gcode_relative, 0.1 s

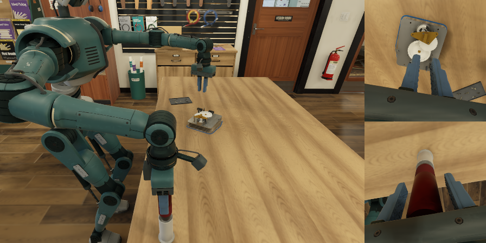R 438 -552 169, 0 0 -100, 3 -100 0, 60. L 591 67 225, 0 0 -100, -85 52 0, 18. Base. Camera 473 -917 605, 2 87 -50, 100 -1 1

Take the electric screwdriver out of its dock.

T1 G91 G1 X-0.1 Y0.1 Z-2.4
